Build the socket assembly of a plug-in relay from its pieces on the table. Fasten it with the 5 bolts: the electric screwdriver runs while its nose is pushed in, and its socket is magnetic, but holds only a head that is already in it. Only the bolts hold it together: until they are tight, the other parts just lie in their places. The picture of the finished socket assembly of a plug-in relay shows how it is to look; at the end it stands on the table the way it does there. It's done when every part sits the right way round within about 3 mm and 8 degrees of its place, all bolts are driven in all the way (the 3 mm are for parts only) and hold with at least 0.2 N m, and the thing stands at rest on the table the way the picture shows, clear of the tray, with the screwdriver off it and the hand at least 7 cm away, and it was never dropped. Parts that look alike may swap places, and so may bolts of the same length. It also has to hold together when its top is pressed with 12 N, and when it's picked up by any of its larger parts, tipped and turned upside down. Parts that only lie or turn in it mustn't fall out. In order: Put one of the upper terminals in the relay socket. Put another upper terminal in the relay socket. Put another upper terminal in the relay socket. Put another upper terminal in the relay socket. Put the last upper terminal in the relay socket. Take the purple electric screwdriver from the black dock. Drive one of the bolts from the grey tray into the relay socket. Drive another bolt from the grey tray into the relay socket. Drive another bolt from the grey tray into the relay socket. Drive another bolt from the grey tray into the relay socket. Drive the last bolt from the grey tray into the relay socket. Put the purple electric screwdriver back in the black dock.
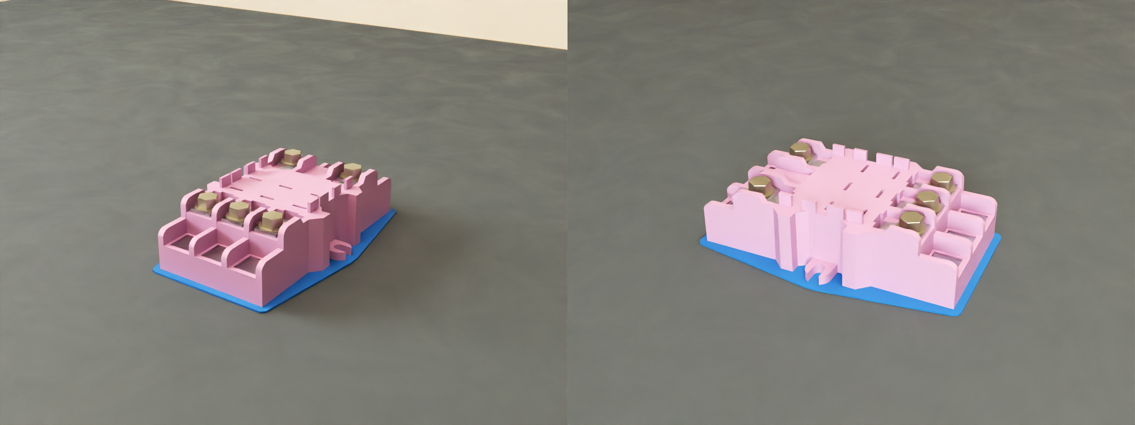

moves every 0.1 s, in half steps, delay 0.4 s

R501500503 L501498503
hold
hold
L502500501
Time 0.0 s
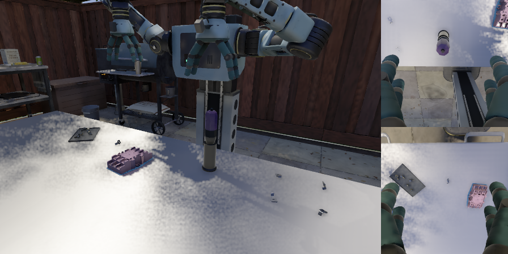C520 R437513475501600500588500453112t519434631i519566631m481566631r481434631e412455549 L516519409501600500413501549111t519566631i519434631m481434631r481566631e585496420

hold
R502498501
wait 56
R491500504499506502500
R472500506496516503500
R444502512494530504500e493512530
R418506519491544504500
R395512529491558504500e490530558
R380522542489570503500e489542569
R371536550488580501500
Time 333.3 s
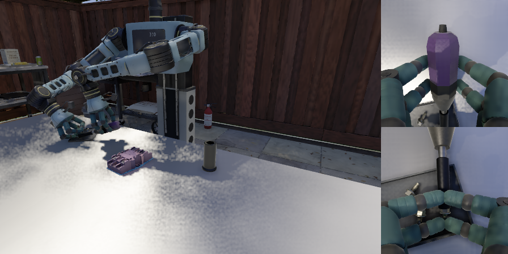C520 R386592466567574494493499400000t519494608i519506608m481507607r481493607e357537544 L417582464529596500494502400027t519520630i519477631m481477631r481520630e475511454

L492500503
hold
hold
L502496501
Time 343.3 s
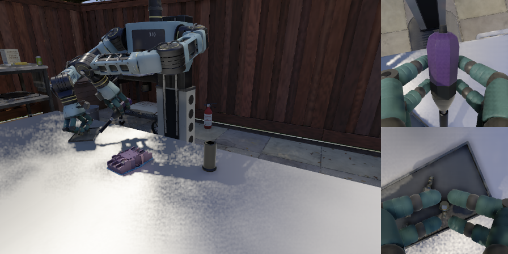C520 R385591473526596492473499404006t519489609i519511609m481512609r481488609e351533551 L429564480532583546580502440027t518520630i519477631m481477631r481520630e487512449

L511466418536424500500
L517466405537426503500
L525468394537428508500e580506505
L534468385537432512500
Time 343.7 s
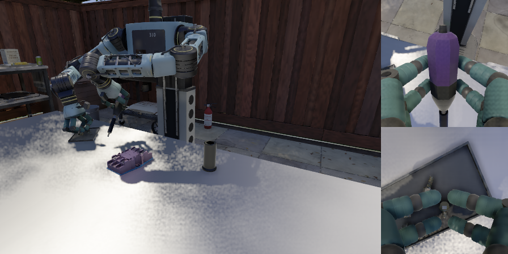C520 R385591473526596492473499404006t519489609i519511609m481512609r481488609e351534552 L429559476513574566598502478027t518520630i519477631m481477631r481520630e498514447

L543470381536436517500
L551472383535438520500
L557474385533442524500
L560474387531444527500
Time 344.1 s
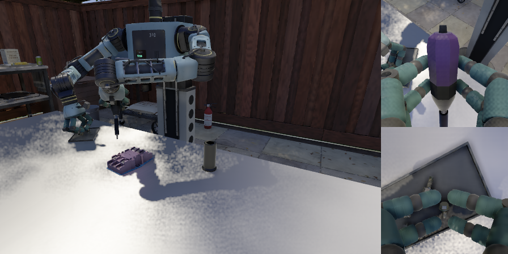C520 R385591473526596492473499404006t519489609i519511609m481512609r481488609e351533552 L429553462479558579597501524027t518520630i519477631m481477631r481520630e513516447

L566478390527446530500e541532526
L575482394526446532500e535544532
L583488401525446535500e532554539
L589492406523446539500e525556540
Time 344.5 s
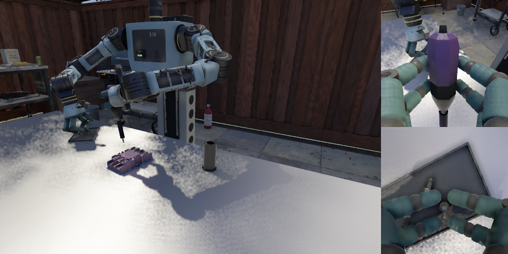C520 R385591473526596492473499404006t519489609i519511609m481512609r481488609e351533552 L437547439440533573578501563027t518520630i519477631m481477631r481520630e525518450

L589498415518448539500e517558540
L588506426515450537500e507556539
L570514444511460531500
L545522465506472523500e480538521
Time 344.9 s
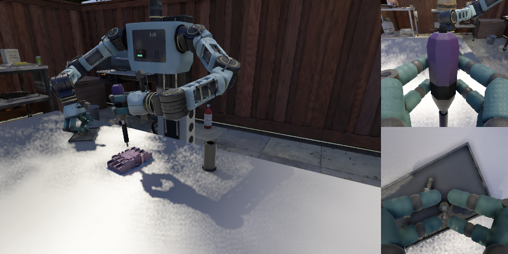C520 R385591473526596492473499404006t519489609i519511609m481512609r481488609e351533552 L449543419415509553553501585027t518520630i519477631m481477631r481520630e533524455

L520520483504484513500
hold
hold
hold
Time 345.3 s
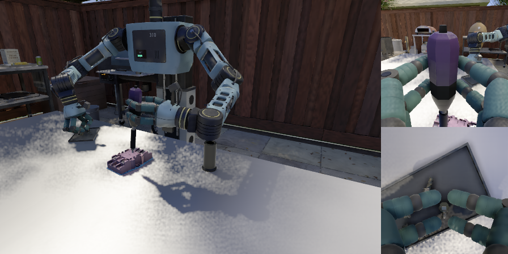C520 R385591473526596492473499404006t519489609i519511609m481512609r481488609e351533551 L464543404404485525525501597027t518520630i519477631m481477631r481520630e535533462

hold
hold
hold
hold
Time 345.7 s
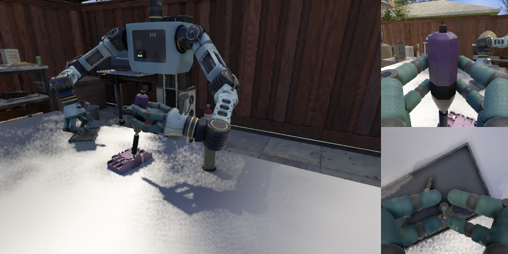C520 R385591473526596492473499404006t519489609i519511609m481512609r481488609e351533551 L467546401404479518518500598027t518520630i519477631m481477631r481520630e533537463

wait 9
Lr499461476
Lr499461476
Lr499461476
Lr499461476
Lr499461476
Lr499461476
Lr499461476
Lr499461476
Lr499461476
Lr499461476
Lr499461476
Lr499461476
Lm499539477r499461476
Lm499539477r499461476
Lm499540477r499461476
Lm499540477r499461476
Li499538480
Li499538480
Lm499539477r499461476
Lm499539477r499461476
R501504503 Lm499539477r499461476
R503510504 Lm499539477r499461476
R504514502 Lm499539477r499461476
R504514502 Lm499539477r499461476
Lm499539477r499461476
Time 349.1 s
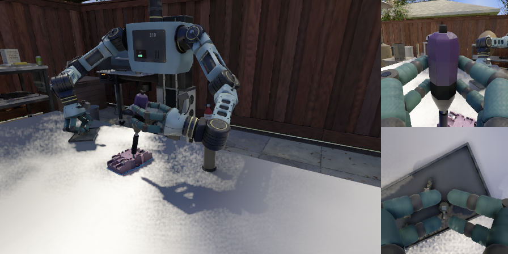C520 R385591473526596492473499404006t519489609i519511609m481512609r481488609e351533551 L467546401404479518518500598027t518520630i519477631m481477631r481520630e533537463

Rt500505500i500495500m500495500r500505500 Lm499539477r499461476
R500502504 Lm499539477r499461476
Rt500505500i500495500 Lm499539477r499461476
R498500504t500502500i500498500m500500501r500500501 Lm499539477r499461476
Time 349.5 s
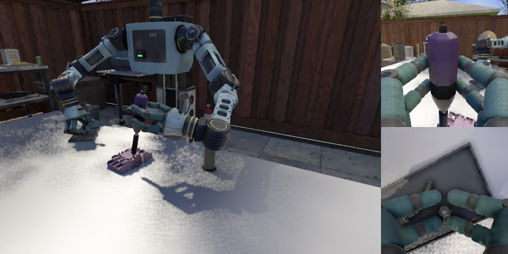C520 R386594473526596492473499404006t519489609i519511609m481512609r481488609e352534551 L467546401404479518518500598027t518520630i519477631m481477631r481520630e533537463

Rt500501499i500498498m500498499r500502499 Lm499539477r499461476
R499500502t500502498i500497497m500497498r500503498 Li499538480m499539477r499461476
Ri500497497 Li499538480m499539477r499461476
R501500503500500500500t500503498i500496497m500496498r500504498 Li499538480m499539477r499461476
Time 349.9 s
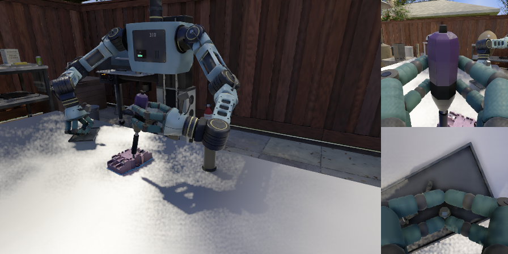C520 R386594473526596492473499404000t519493609i519507609m481508609r481492609e352534551 L467546401404479518518500598027t518520630i519477631m481477631r481520630e533537463

Li499538480m499539477r499461476
Li499538480m499539477r499461476
Li499538480m499539477r499461476
Li499538480m499539477r499461476
Re516522504 Li499538480m499539477r499461476
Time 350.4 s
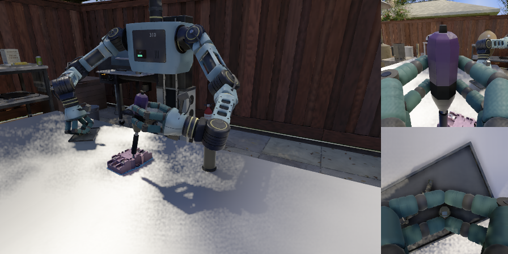C520 R386594473526596492473499404000t519494609i519506609m481507608r481494608e352534551 L467546401404479518518500598027t518520630i519477631m481477631r481520630e533537463

Li499538480m499539477r499461476
Li499538480m499539477r499461476
Li499538480m499539477r499461476
Li499538480m499539477r499461476
Li499538480m499539477r499461476
Li499538480m499539477r499461476
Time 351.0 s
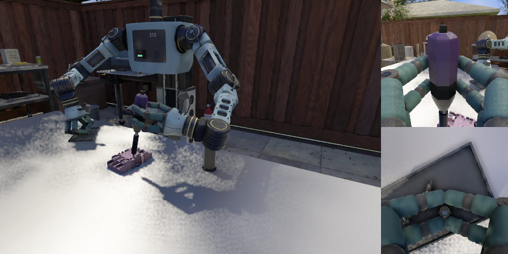C520 R386594473526596492473499404000t519494609i519506609m481507608r481494608e353536552 L467546401404479518518500598027t518520630i519477631m481477631r481520630e533537463

Li499538480m499539477r499461476
Li499538480m499539477r499461476
Li499538480m499539477r499461476
Li499538480m499539477r499461476
Li499538480m499539477r499461476
Li499538480m499539477r499461476
Li499538480m499539477r499461476
Li499538480m499539477r499461476
Li499538480m499539477r499461476
Li499538480m499539477r499461476
Li499538480m499539477r499461476
Li499538480m499539477r499461476
Li499538480m499539477r499461476
Li499538480m499539477r499461476
Li499538480m499539477r499461476
Li499538480m499539477r499461476
Li499538480m499539477r499461476
Li499538480m499539477r499461476
Li499538480m499539477r499461476
Li499538480m499539477r499461476
Li499538480m499539477r499461476
Li499538480m499539477r499461476
Li499538480m499539477r499461476
Li499538480m499539477r499461476
Li499538480m499539477r499462476
Li499538480m499539477r499462476
Li499538480m499539477r499461476
Li499538480m499539477r499461476
Li499538480m499539477r499461476
Li499538480m499539477r499462476
Li499538480m499539477r499462476
Li499538480m499539477r499462476
Li499538480m499539477r499461476
Li499538480m499539477r499461476
Li499538480m499539477r499462476
Li499538480m499539477r499462476
Li499538480m499539477r499462476
Li499538480m499539477r499462476
Li499538480m499539477r499462476
Li499538480m499539477r499462476
Li499538480m499539477r499462476
Li499538480m499539477r499462476
Li499538480m499539477r499462476
Li499538480m499539477r499462476
Li499538480m499539477r499462476
Li499538480m499539477r499462476
Li499538480m499539477r499462476
Li499538480m499539477r499462476
Li499538480m499539477r499462476
Li499538480m499539477r499462476
Li499538480m499539477r499462476
Li499538480m499539477r499462476
Li499538480m499539477r499462476
Lt501476490i499538480m499539477r499462476
Li499538480m499539477r499462476
Li499538480m499539477r499462476
Li499538479m499539477r499461476
Li499538479m499539477r499461476
Li499538479m499539477r499461476
Li499538479m499539477r499461476
Li499538479m499539477r499461476
Li499538479m499539477r499462476
Li499538479m499539477r499462476
Li499538479m499539477r499461476
Li499538479m499539477r499461476
Li499538479m499539477r499461476
Li499538479m499539477r499462476
Li499538479m499539477r499462476
Li499538479m499539477r499461476
Li499538479m499539477r499461476
Li499538479m499539477r499462476
Li499538479m499539477r499462476
Li499538479m499539477r499462476
Lt500476490i499538479m499539477r499461476
Li499538479m499539477r499461476
Li499538479m499539477r499462476
Li499538479m499539477r499462476
Li499538479m499539477r499462476
Li499538479m499539477r499462476
Li499538479m499539477r499462476
Li499538479m499539477r499462476
L495498504i499538479m499539477r499462476
L488500505i499538479m499539477r499462476
L476502508i499538479m499539477r499462476e479514502
L463504510m499539477
L460506513m499539477e470524507
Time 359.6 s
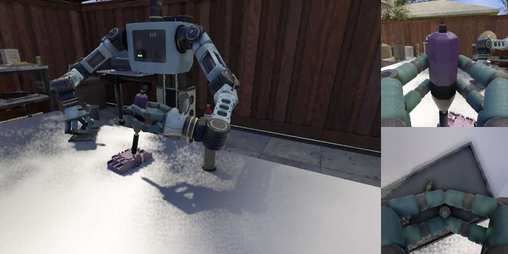C520 R386594473526596492473499404000t519494609i519506609m481507608r481494608e354537552 L467546401404479518518500598027t519520630i519477631m481477631r481520630e533537463

L467508512m499539477
L479510510m499539477
L488512505m499539477
L494512504
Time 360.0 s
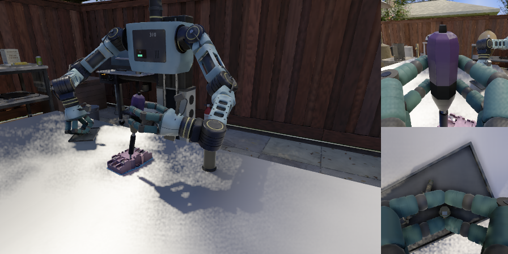C520 R386594473526596492473499404000t519494609i519506609m481507608r481494608e354537552 L464546402404479518518500598027t519520630i519477631m481477631r481520630e531538464

L498510504
L501506503
L501504503
hold
